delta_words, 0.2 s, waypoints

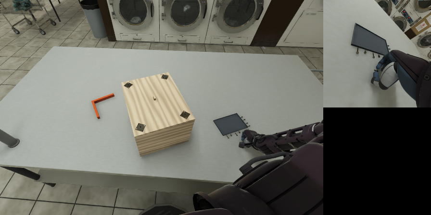R 393 689 330, 0 100 0, 23 0 97, 2, tips 14 29 90, 15 51 91, 6 36 62, -9 34 56, -18 33 50. Base. Head -26 51. Camera 687, 0 78 62, 100 0 0

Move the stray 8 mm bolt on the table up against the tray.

R left 1 near 2 close 2t500505500i500496500m500500500r500500500l500500500 B500500500 E501500
